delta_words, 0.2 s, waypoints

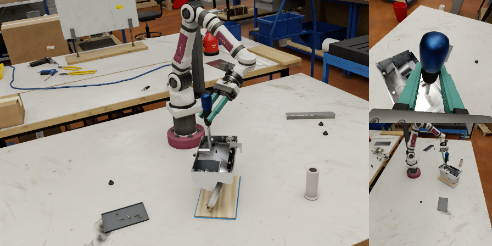R 19 531 1095, -65 54 -54, -64 0 77, 30. Camera 818, -4 45 89, 99 10 0

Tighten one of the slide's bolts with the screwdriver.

R up 2 tipaway 0 close 30
